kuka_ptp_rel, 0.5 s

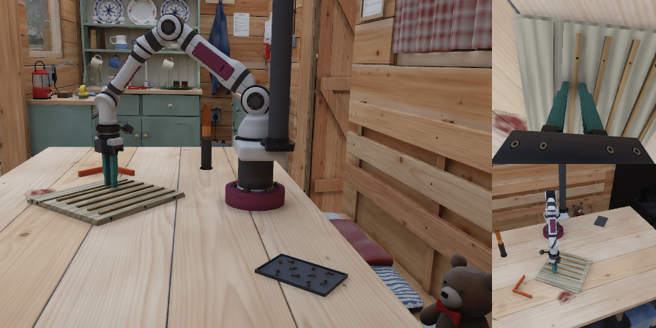R joints 15 46 96 -11 44 -76, 418 -115 790, 0 0 -100, -75 66 1, 19. Camera 188 1221 1149, -13 -97 -22, -99 12 2

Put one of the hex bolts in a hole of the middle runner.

PTP_REL {A1 -3.94, A2 -6.32, A3 7.97, A4 6.01, A5 -0.21, A6 1.55}
GRIP(26.2)
